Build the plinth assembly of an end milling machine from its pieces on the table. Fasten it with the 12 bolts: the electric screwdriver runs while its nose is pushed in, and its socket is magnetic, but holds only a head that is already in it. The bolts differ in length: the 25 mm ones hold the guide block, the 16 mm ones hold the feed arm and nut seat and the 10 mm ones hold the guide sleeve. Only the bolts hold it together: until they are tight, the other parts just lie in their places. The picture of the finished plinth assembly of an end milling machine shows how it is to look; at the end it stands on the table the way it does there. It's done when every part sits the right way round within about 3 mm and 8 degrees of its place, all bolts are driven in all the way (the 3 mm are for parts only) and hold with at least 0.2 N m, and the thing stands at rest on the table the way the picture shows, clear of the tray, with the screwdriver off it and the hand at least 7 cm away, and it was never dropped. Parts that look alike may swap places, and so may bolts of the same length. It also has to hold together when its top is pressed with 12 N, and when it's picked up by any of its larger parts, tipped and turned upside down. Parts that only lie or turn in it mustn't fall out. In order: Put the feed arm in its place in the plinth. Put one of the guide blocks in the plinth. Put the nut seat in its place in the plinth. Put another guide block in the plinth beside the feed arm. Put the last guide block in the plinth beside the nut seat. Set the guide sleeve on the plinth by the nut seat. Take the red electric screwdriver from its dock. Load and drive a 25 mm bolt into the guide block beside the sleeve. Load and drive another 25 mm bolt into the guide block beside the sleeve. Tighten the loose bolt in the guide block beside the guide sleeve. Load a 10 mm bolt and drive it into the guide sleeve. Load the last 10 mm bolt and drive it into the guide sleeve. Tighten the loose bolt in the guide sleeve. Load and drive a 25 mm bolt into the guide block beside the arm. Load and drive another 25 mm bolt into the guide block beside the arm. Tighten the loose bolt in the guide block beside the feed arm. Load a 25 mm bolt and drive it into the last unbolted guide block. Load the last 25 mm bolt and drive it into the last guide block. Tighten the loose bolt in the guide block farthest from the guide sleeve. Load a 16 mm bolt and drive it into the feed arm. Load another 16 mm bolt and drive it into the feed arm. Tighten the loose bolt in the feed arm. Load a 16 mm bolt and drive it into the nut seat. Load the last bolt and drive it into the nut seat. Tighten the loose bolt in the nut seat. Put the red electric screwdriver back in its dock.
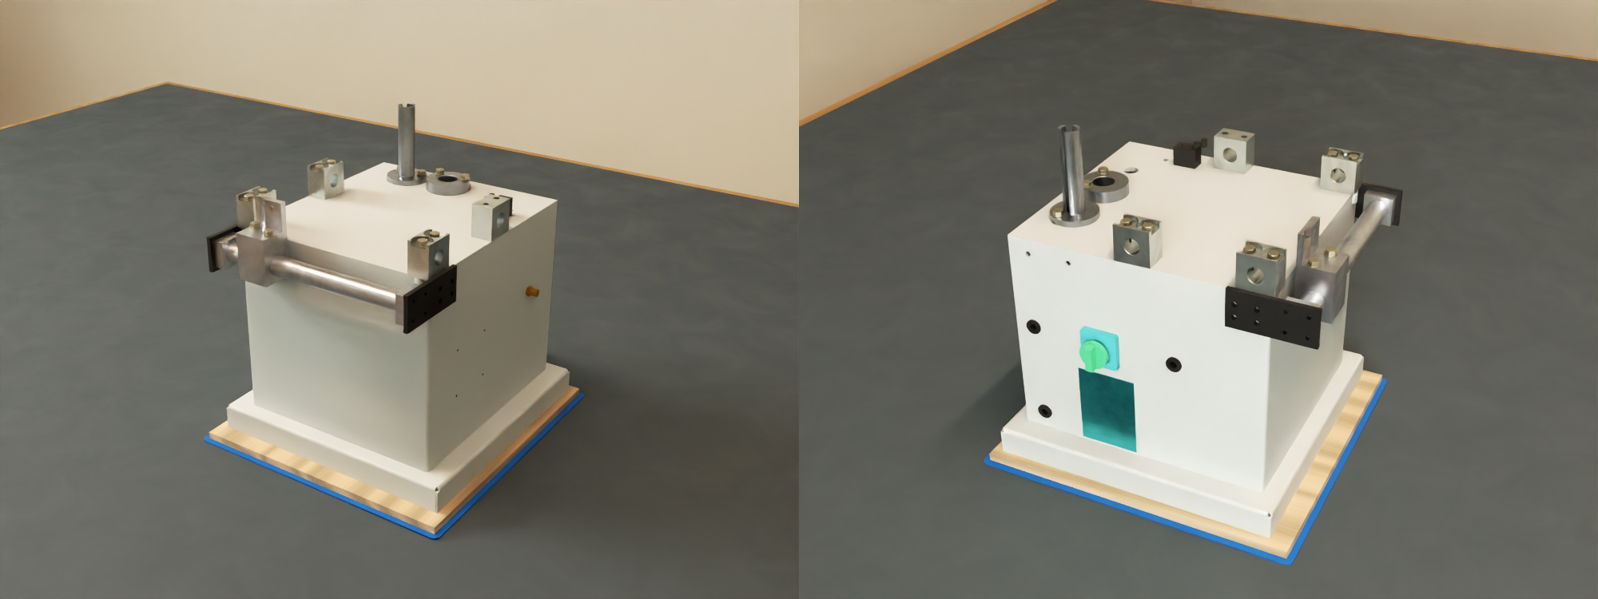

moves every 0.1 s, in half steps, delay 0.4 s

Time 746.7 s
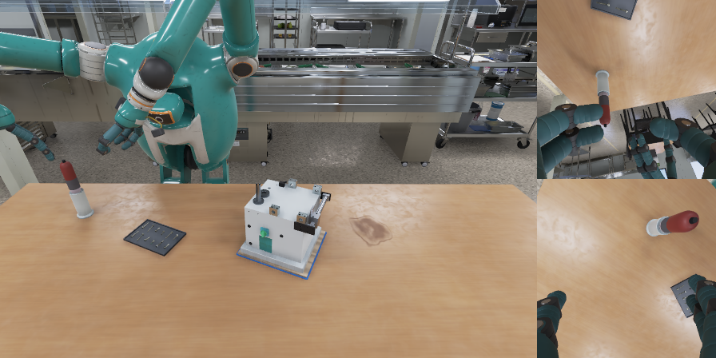C533 R341591406504600501577496564126t500425646i512574647m488573647e291532466 L396589421445583495480481404044t500531629i512470631m488471631e463485456

R406508515499482503500 L409522532509512460500e401580506
R410504512499484503500 L415520528510510464500e418590492
R413504515499484503500 L426520523509510470500e431598484
R415502516499484503500 L437524518507508474500e444604482
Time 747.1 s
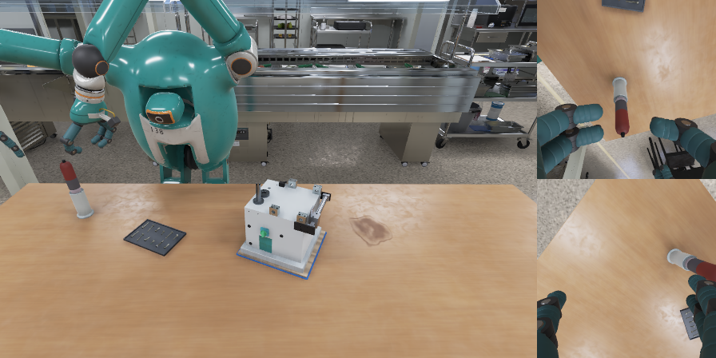C533 R319592411502600501567498574126t500425646i512574647m488573647e286531479 L376594429474596505462494408044t500531629i512470631m488471631e432493466

R411502519498484501500 L457536512505504482500e462592480
R413504517498486501500 L476550507503502491500e481576475
R431500512499488503500e498498518 L491558501e497552473
R457500507499492503500 L500564500e504544471
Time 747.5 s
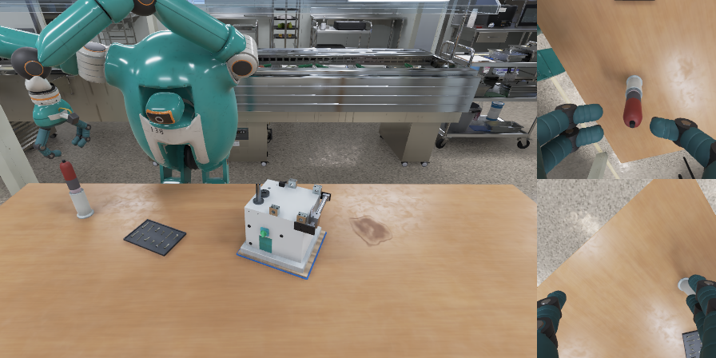C533 R299593414501600501557499582126t500425646i512574647m488573647e284531488 L359598435500599512455511411044t500531629i512470631m488471631e416514463

R479490502497496502500 L499552496e507534478
L501570504e502552474
L498550501500500500500
L499526498
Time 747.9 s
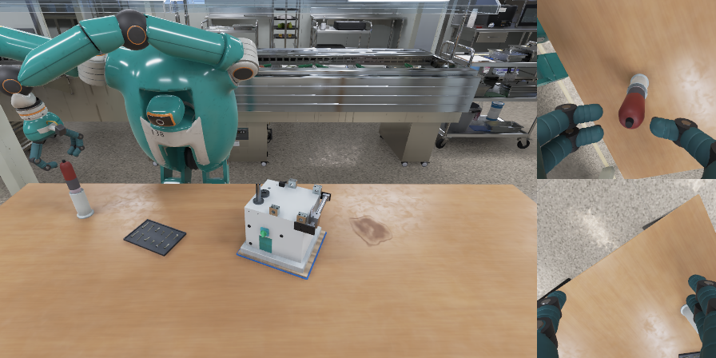C533 R283593417500600500549500587126t500425646i512574647m488573647e284529492 L355609436508599514455516412044t500531629i512470631m488471631e414527458

L499510498e501508494
hold
R500500500
L499496498
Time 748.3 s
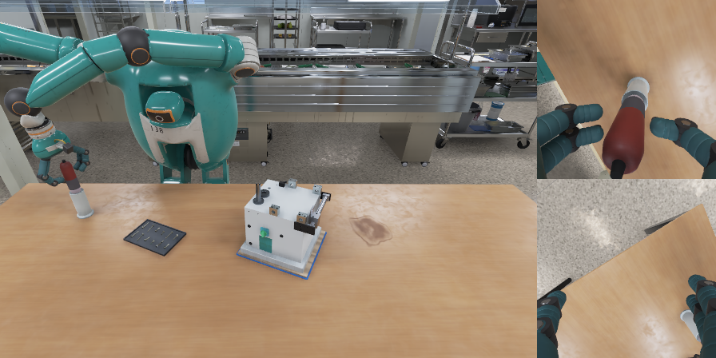C533 R281594417500600500548500588126t500425646i512574647m488573647e284530492 L355621436507599514455516412044t500531629i512470631m488471631e414535455

hold
hold
hold
hold
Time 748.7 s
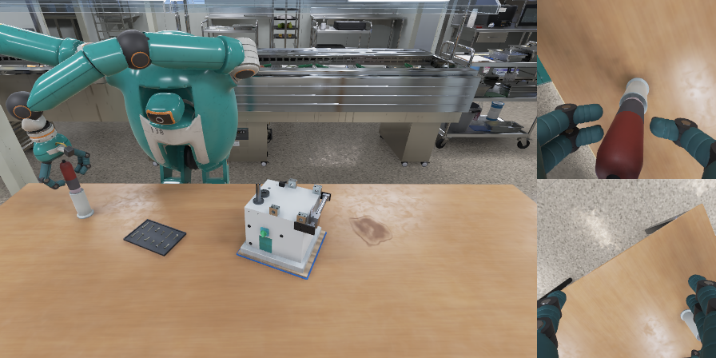C533 R281594417499600500548501588126t500425646i512574647m488573647e284530492 L355621436507599514455515412044t500531629i512470631m488471631e415535454

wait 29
Lt500499500i500501500
L500504500
L500510500t500497500i500503500m500503500
L499518498i500502499m500502499e503518493
L497524499t500495499i500503499m500503499
L498524501t500493498i500505498m500505498e503522493
L500520500498500501500t500493497i500505498m500505498
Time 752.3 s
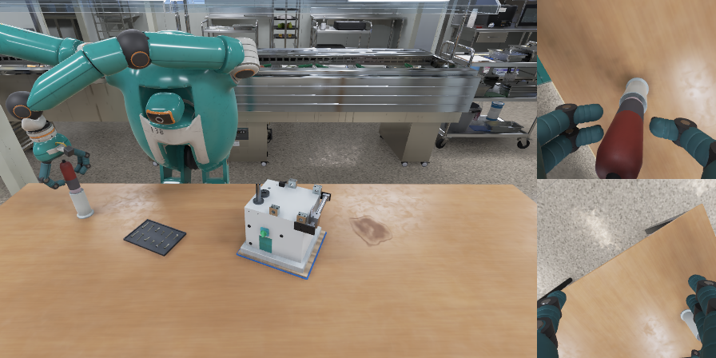C533 R281594417499600500548500588126t500425646i512574647m488573647e284530492 L355622436507599514455516412043t500530629i512471631m488471631e414536454

L501516497t500495498i500504499m500505499
L502514499t500504502i500498502m500498502e504516495
L501510502t500507503i500497502m500497502
L500506500t500507503
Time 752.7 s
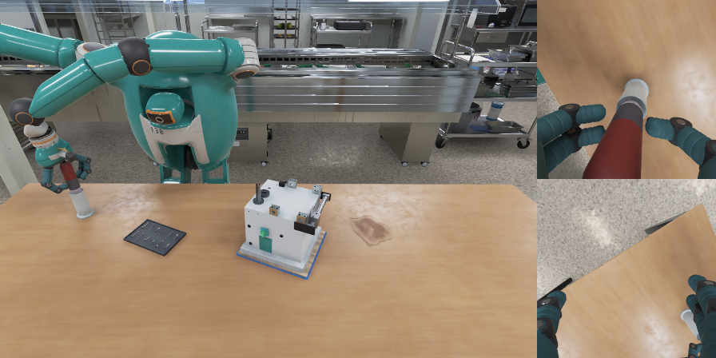C533 R281594417499600500548500588126t500425646i512574647m488573647e284530492 L354626436507599514455516412035t500525629i512474630m488474630e415540453

Lt500503501
Lt500500501
Lt500499500
hold
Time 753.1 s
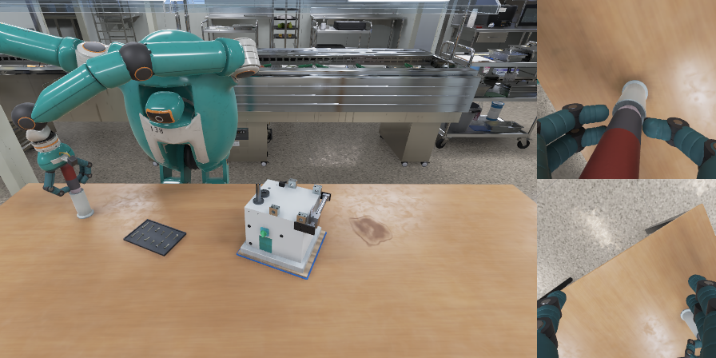C533 R281593417499600500548501588126t500425646i512574647m488573647e284530492 L354629436507599513455515412035t500526629i512475631m488475630e415543452

hold
Lm500499500
hold
L500504500
L500508500
L500510500
L500510500
L501512502
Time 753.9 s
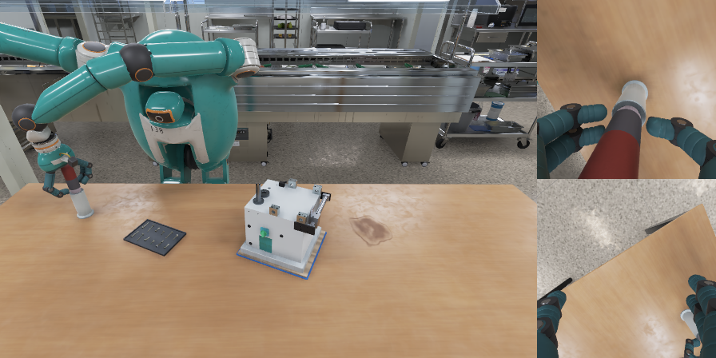C533 R281594417499600500548500588126t500425646i512574647m488573647e284530492 L354629436507599513455515412037t500527630i512474631m488474630e415543452

Lt500497499i500503500
Lt500495500i500505500
Li500505500
Lt500497500i500505500
Lt500498500i500504500
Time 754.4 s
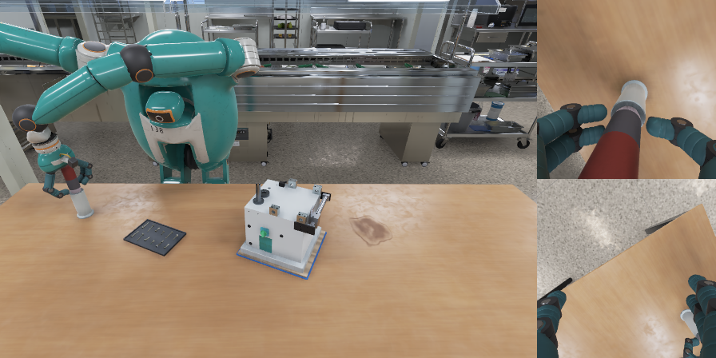C533 R281594418499600500548500588126t500425646i512574647m488573647e284530492 L354630436506599513455515412037t500527630i512474631m488474630e415543452

Lt500498500
Lt500499498i500503499m500504499
Lt500493495i500507496m500508497
L500512500t500488492i500511494m500512495
